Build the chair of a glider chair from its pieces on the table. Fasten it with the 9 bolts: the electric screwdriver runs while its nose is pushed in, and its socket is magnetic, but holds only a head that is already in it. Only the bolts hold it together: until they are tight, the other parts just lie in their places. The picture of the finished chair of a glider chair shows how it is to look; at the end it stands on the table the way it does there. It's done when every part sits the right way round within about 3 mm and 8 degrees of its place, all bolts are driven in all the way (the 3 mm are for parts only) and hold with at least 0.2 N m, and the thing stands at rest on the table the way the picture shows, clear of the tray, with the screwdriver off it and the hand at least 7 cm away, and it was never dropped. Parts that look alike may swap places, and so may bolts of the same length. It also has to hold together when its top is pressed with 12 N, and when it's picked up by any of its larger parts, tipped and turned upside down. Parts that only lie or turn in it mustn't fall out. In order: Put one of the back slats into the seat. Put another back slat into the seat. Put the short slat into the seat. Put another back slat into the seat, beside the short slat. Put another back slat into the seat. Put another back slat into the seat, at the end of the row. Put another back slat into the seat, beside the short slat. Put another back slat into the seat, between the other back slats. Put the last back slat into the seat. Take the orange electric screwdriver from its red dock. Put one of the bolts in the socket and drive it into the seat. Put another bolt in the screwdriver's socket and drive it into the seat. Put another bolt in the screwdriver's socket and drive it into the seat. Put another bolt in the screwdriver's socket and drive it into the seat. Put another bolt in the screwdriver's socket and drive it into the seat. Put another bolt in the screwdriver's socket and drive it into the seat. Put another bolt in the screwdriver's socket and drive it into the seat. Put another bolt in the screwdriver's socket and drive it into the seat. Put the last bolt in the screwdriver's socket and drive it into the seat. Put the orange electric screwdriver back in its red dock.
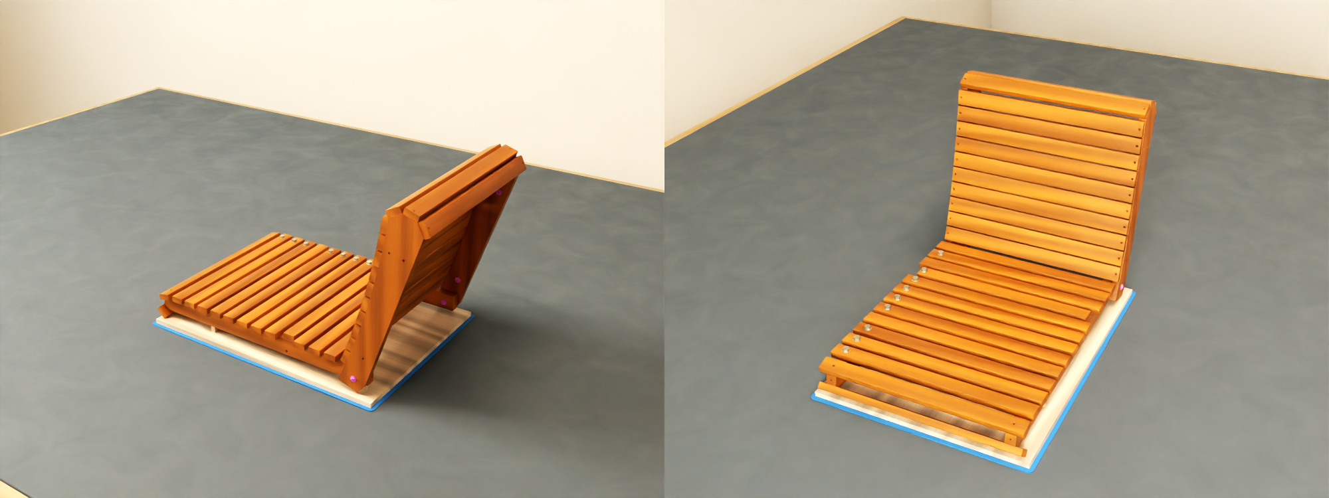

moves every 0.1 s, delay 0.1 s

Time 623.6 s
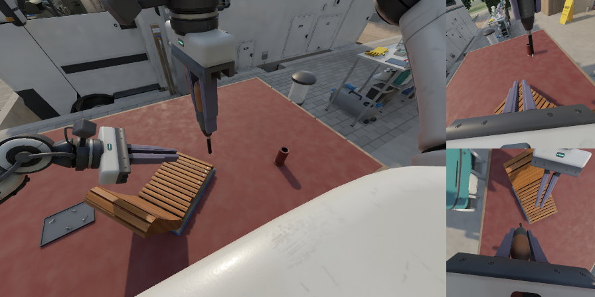C550 R488559315500600500448500585033e561501321 L460589318568561540542513410010e377561226 E475550

R487530497500510501500 L449520494493505522500
R487530498500511500500e488507504 L449519493493505522500
R488530498500511500500 L448519492492505522500
R488530498500510500500 L448520491491505522500
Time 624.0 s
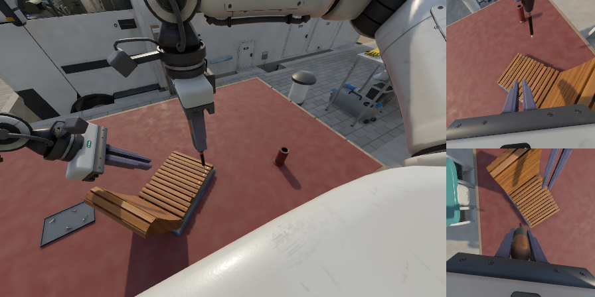C550 R482573314500600501462499593033e556505324 L437598315547583529530515406010e375554228 E475550

R489531497500510500500 L448520491491506521500
R491530498500510501500 L447518490491506521500
R492528498500509501500 L447517488491506521500
R493525498500508500500 L449517487491506519500
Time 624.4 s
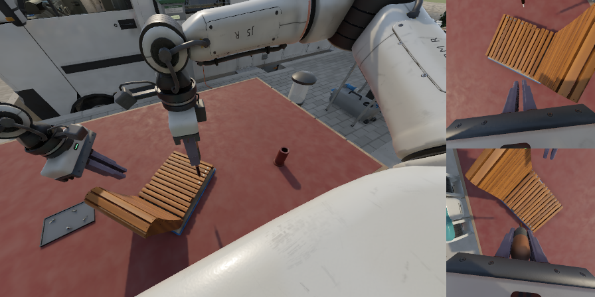C550 R477588313500600501479499598033e549511326 L411608311517598512516509402010e376548232 E475550

R495520498500506500500e492505501 L450518487492505516500
R497513499500503500500 L451518486494504512500
R500507499500501500500 L453519485497502507500
L455521485498501503500
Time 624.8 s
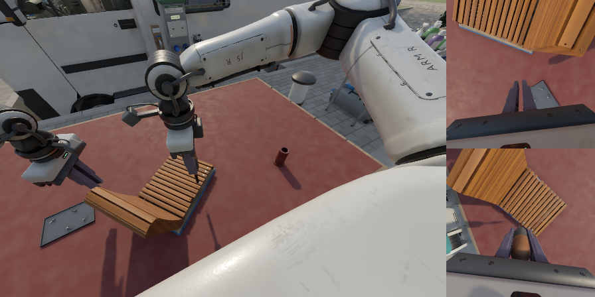C550 R475596312500600501486499599033e547513326 L392615305498600501508501400010e375547231 E475550

R500500500 L457522484
L459522482500500501500
L462521479
L467520478
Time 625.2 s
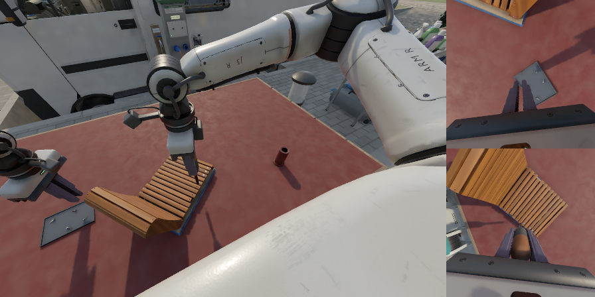C550 R475597312500600500486500599033e547514326 L373624298495600499507500400010e373549224 E475550

L476517481
L485514486
L492509492
L497505497
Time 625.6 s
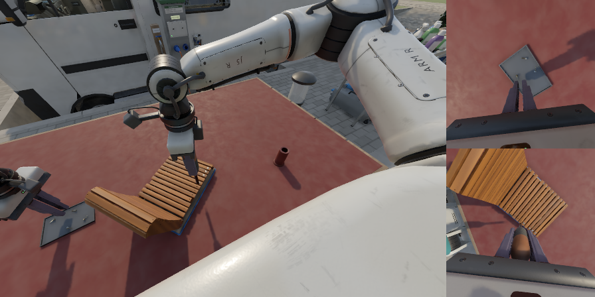C550 R475597312500600500486499599033e547514326 L362632290495600500507500400010e371551217 E475550

hold
hold
L500500500
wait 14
R499500500
R496505500
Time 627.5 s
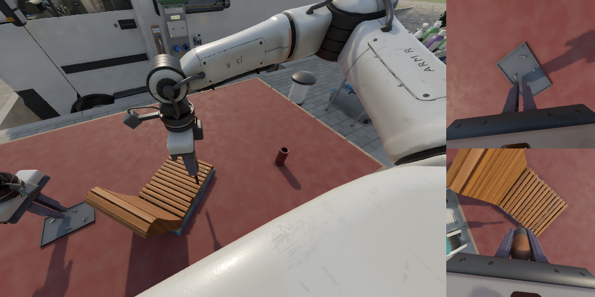C550 R475597312500600501486499599033e547514326 L361633289495600499507500400010e371551216 E475550

R494508499
R496506499
R499504500
R501503500
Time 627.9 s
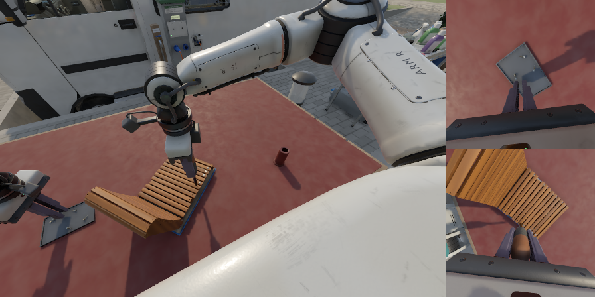C550 R473600312500600501486499599033e545515326 L361633289495600499507500400010e371551216 E475550

R501503500
R500502499
R500502499
hold
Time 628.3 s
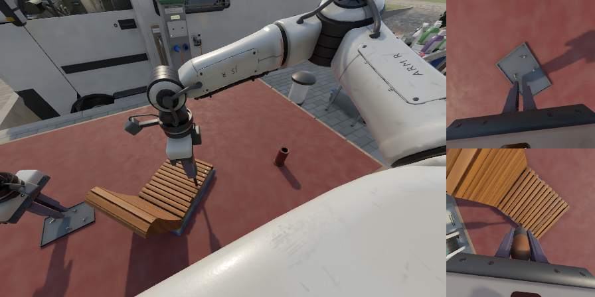C550 R474601312500600500486500599033e545516327 L361633289495600499507500400010e371551216 E475550

hold
hold
hold
hold
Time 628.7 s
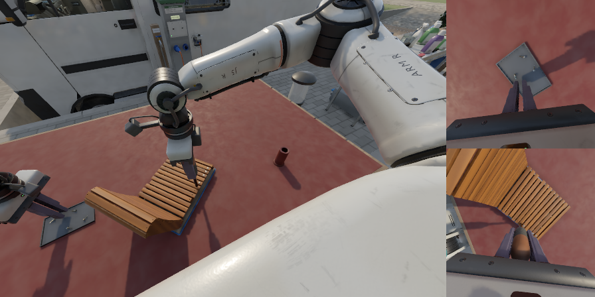C550 R474602312500600501486499599033e544516327 L361633289495600499507500400010e371551216 E475550

hold
hold
hold
hold
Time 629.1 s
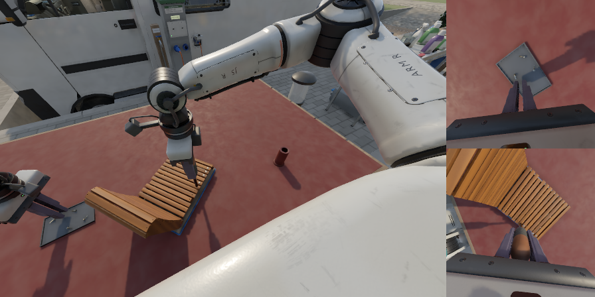C550 R474602312500600501486499599033e544516327 L361633289495600499507500400010e371551216 E475550

R500501500
R500503500
R501505500
R501505500
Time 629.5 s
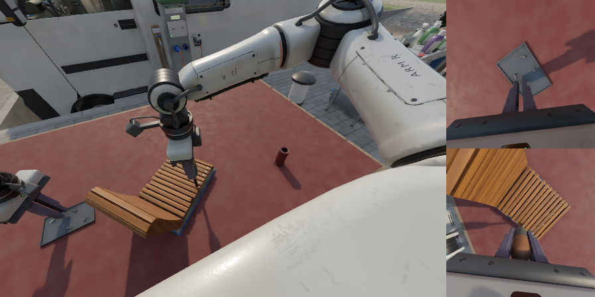C550 R474602312500600501486499599033e544517327 L361633289495600499507500400010e371551216 E475550

R501506500
R501506500
R501506500
hold
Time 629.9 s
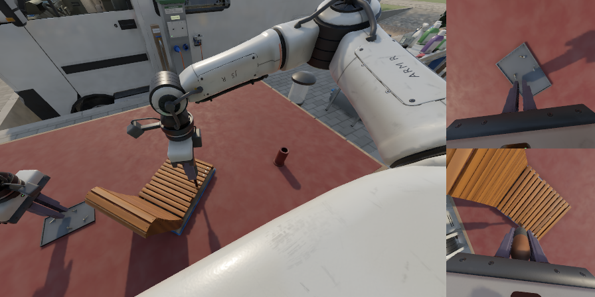C550 R474603312500600501486499599033e544517327 L361633289495600500507500400010e371551216 E475550

R501505501
hold
R502505501
hold
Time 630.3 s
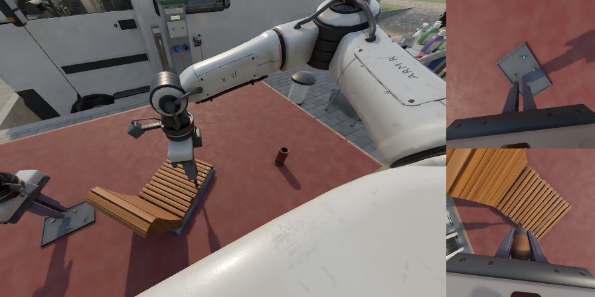C550 R474604313500600500486500599033e544517327 L361633289495600500507500400010e371551216 E475550

R502505500
R501505499
hold
hold
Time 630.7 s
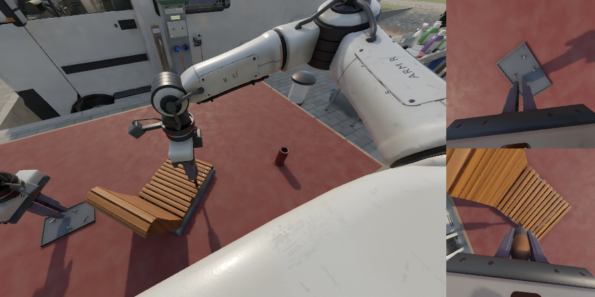C550 R474604312499600501486499599033e545517327 L361633289495600500507500400010e371551216 E475550

R501505499
hold
hold
R501504500
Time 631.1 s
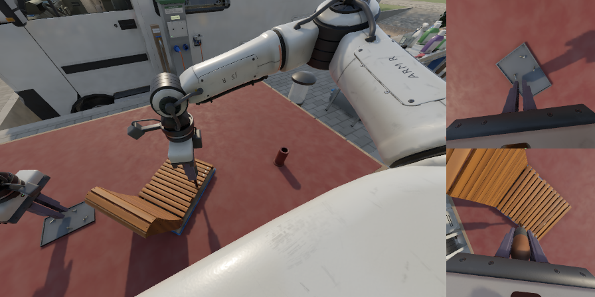C550 R474604312500600501486499599033e544517327 L361633289495600500507500400010e371551216 E475550

hold
hold
R501505500
hold
